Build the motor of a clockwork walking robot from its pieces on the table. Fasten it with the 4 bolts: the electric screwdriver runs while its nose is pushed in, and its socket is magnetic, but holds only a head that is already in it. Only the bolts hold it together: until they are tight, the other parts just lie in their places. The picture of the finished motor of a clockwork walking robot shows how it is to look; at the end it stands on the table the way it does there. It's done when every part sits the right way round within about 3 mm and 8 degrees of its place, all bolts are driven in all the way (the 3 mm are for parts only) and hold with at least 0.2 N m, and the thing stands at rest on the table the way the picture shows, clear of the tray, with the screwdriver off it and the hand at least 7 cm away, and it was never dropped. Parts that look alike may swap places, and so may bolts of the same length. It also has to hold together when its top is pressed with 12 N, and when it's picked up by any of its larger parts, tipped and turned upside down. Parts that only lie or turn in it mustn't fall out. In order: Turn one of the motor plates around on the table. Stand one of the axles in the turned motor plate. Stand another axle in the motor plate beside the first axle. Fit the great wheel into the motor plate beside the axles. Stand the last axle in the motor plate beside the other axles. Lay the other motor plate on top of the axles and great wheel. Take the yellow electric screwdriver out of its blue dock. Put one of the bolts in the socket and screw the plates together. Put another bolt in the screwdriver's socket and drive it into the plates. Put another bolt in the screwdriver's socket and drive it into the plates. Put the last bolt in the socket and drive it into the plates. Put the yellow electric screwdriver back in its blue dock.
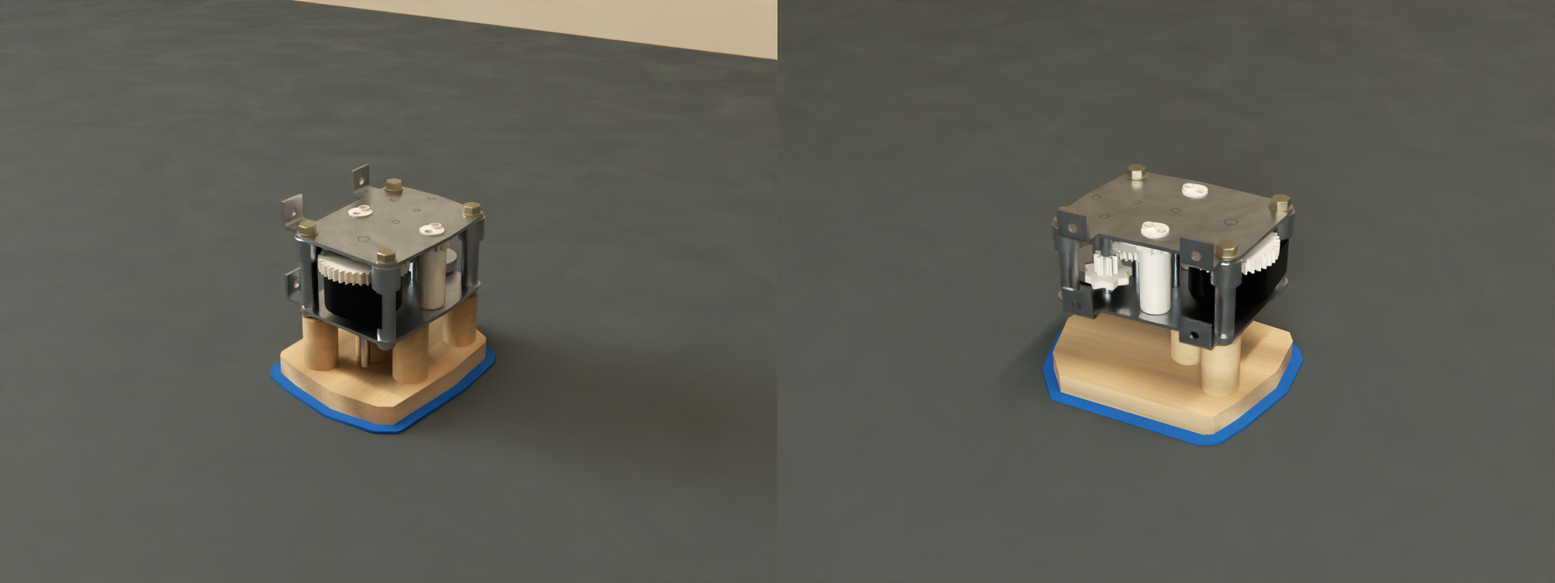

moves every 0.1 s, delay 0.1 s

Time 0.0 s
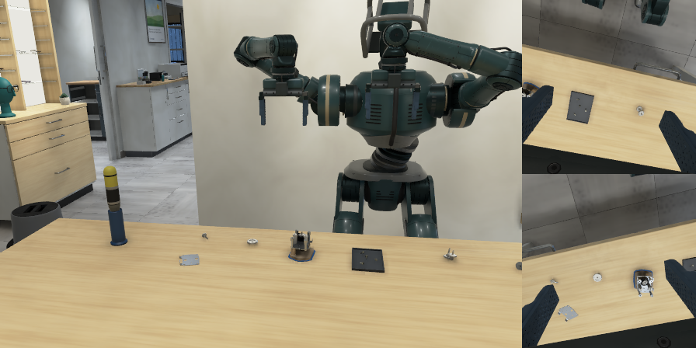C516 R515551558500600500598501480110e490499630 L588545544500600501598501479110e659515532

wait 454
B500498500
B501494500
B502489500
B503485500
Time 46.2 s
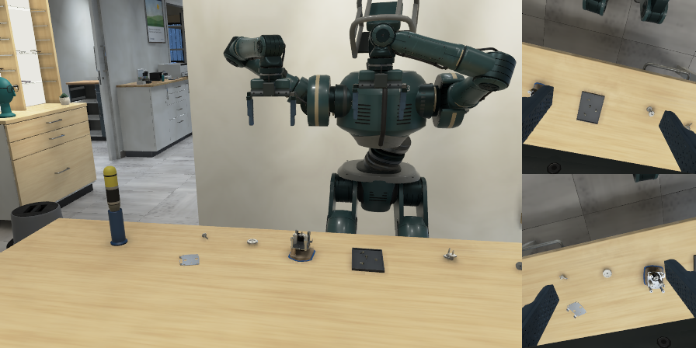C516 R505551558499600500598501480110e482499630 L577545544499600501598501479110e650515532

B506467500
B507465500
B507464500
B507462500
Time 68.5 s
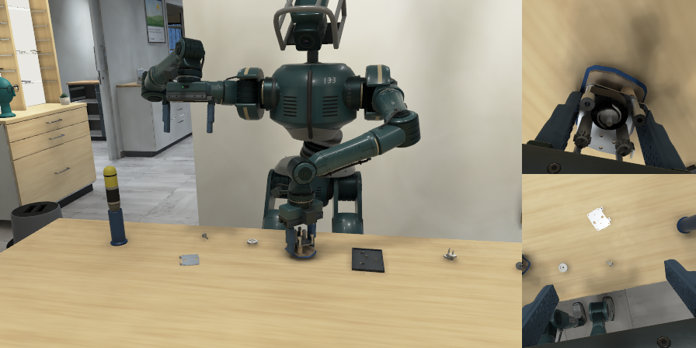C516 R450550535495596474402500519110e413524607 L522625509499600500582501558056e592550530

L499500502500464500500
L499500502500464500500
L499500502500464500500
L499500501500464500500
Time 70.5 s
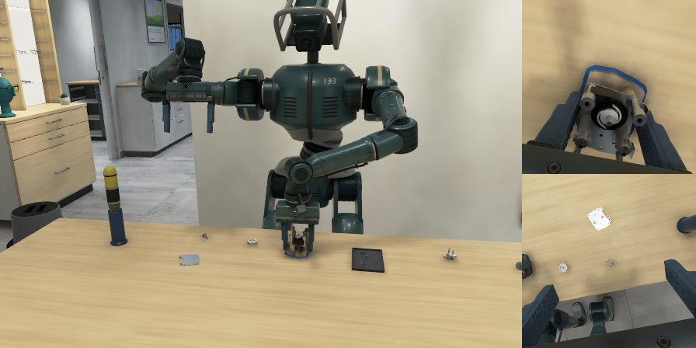C516 R450550535495596474402500519110e413525606 L521626511500600499402500521056e592555531

hold
hold
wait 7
L500501500
L500503500
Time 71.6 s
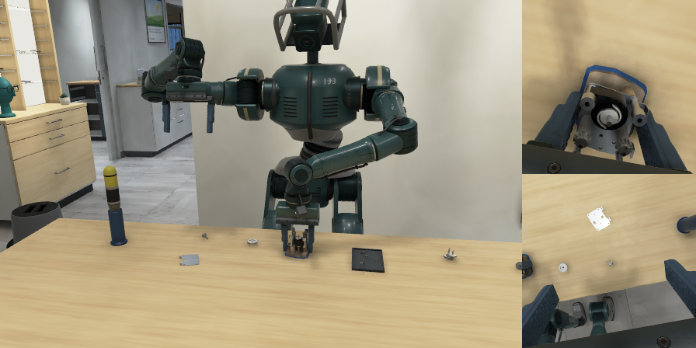C516 R450550535495596474402500519110e413525606 L521627511500600499402500521056e592555531

L500504500
L500504500
hold
hold
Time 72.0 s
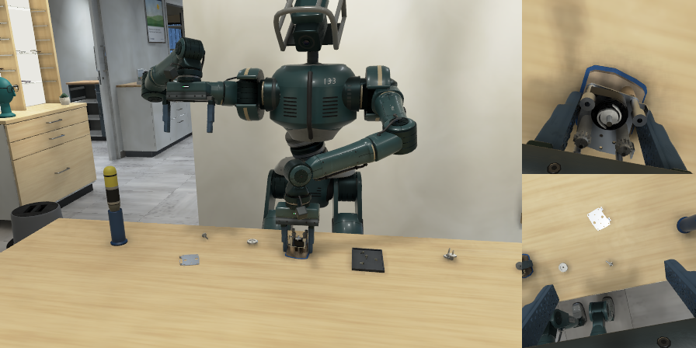C516 R450550535495596474402500519110e413525606 L521627511501600499402501521056e591555531

hold
L500503500
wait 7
L500503500500500501518
hold
hold
hold
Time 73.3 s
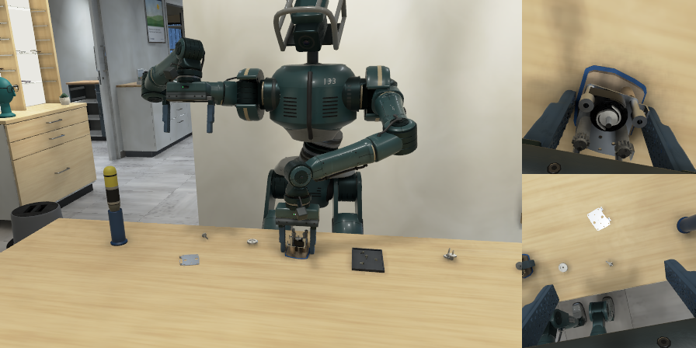C516 R450550535495596474402500519110e413525606 L521628511500600499402500521074e591556531

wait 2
L501501500
L501497500
L501492500
L499481500
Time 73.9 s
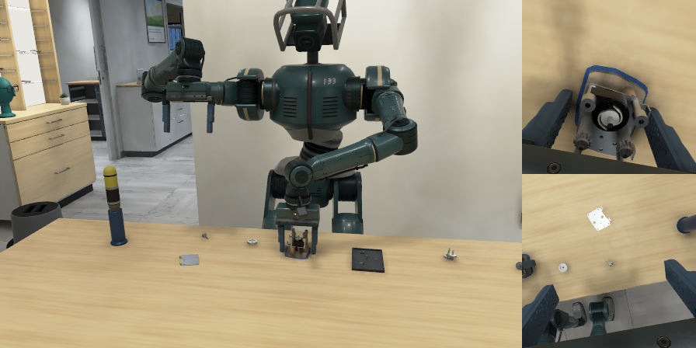C516 R450550535495596474402500519110e413525606 L522628511500600499402500521074e592555531

L499472500
L500468500
L500468500
L500475500
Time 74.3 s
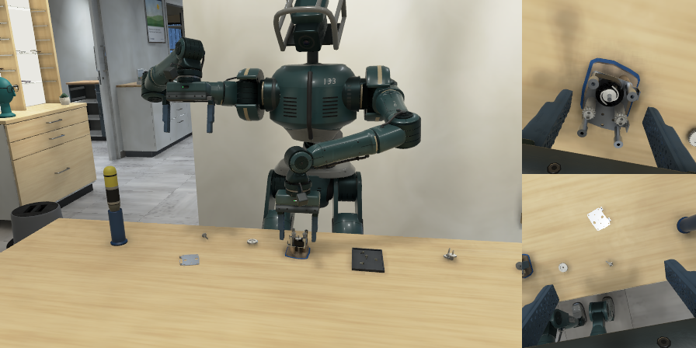C516 R450550535495596474402500519110e413525606 L522615511500600499402500521074e594549529

L500484500
L500493500
hold
hold
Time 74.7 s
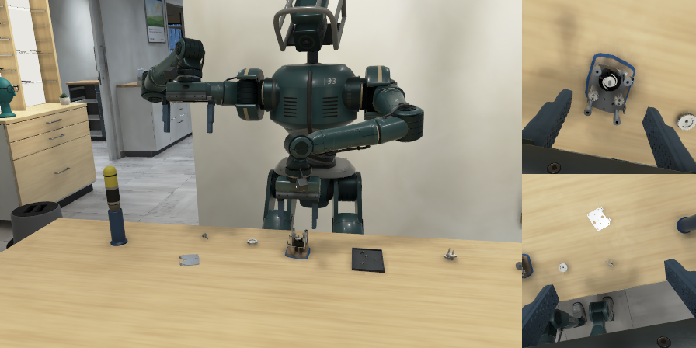C516 R450550535495596474402500519110e413525606 L522609511500600499402500521074e594546529

hold
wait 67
L500500500500500500466
L505500499500497500500
L513500497500493500500
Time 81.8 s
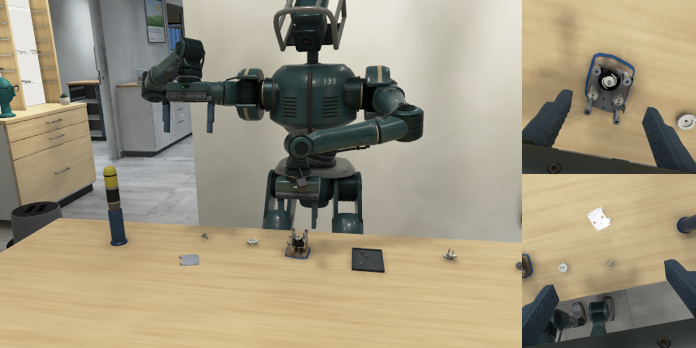C516 R450550535495596474402500519110e413525606 L521609511500600499402500521069e594547529

L526500494500486500500
L539500491500480500500
L548500489500475500500
L552500488500473500500
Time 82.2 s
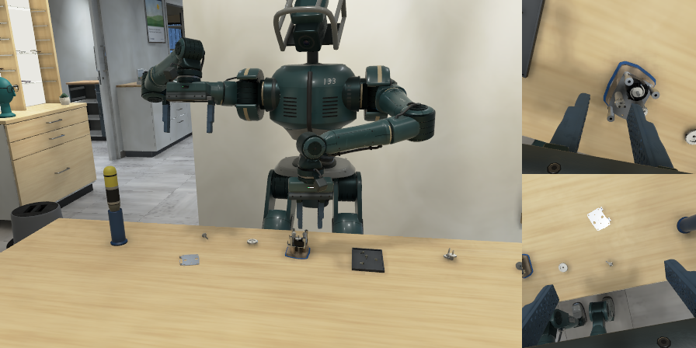C516 R450550535495596474402500519110e413525606 L532609509500600499400500502040e604546529

L553500488500472500500
L553500488501472499500
L552500489501472499500
L552501489500472500500
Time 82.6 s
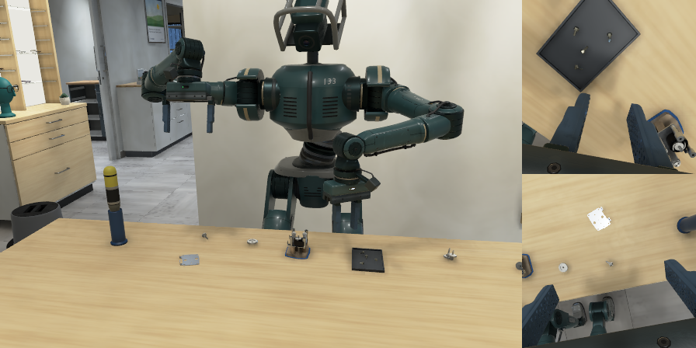C516 R450550535495596474402500519110e413525606 L557609503500600500410500457040e627546534

L553501488500473500500
L553500488500473500500
L553500488500472499500
L553500488500472499500
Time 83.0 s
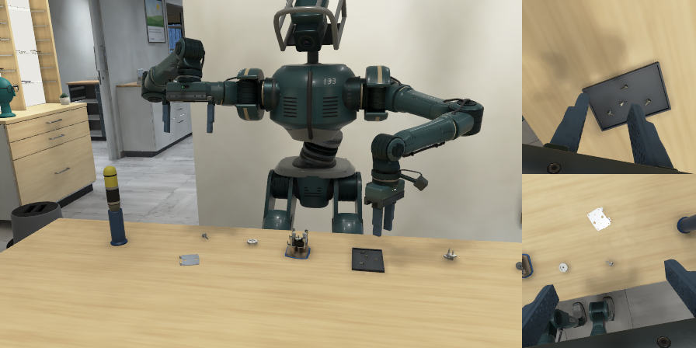C516 R450550535495596474402500519110e413525606 L580610498500600500435500424040e642545542

L553500488500473500500
L553500488500473500500
L552500489500472500500
L553499488500472500500
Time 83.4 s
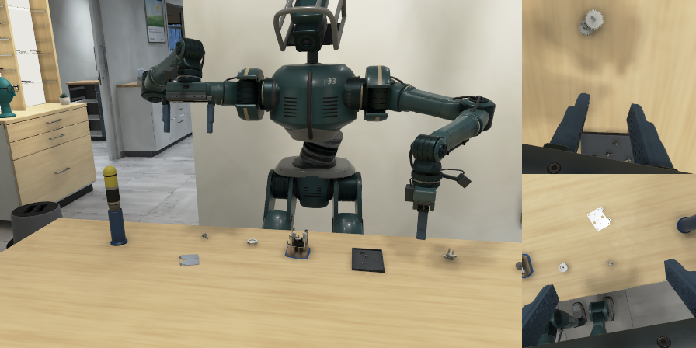C516 R450550535495596474402500519110e413525606 L602610493500600500470500404040e652545550

L553499487500472500500
L553500487500472500500e510495509
Re500497501 L552500487500473500500
L552499488500473499500
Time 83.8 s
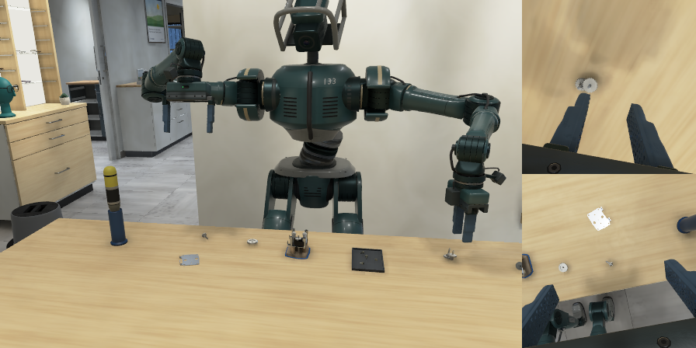C516 R450550535495596474402500519110e413525606 L625610487500600500512500401040e657543554

L550500489500473499500
L547502489500475500500
L539504491500479500500
L529508494500484499500
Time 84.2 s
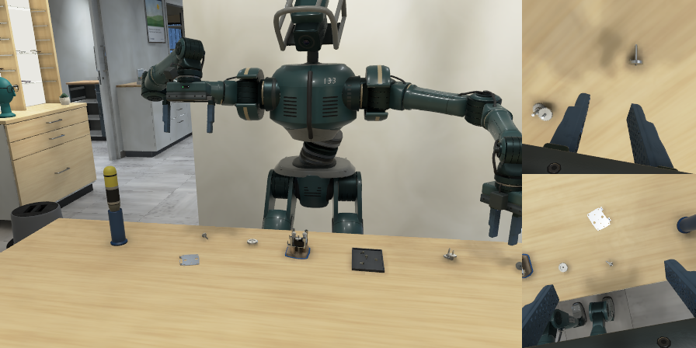C516 R450550535495596474402500519110e413524607 L643610483500600501545501411040e657543555

L517512496500490499500
L509515498
L503513499499499500500
L501510500
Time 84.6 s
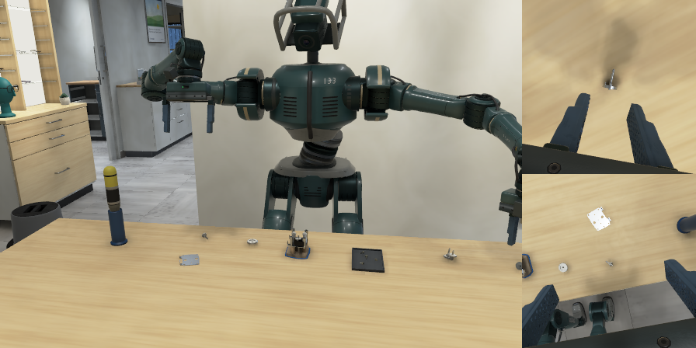C516 R450550535495596474402500519110e413524607 L652614481500600501559501419040e655545553

L500505500500500500500
hold
hold
hold
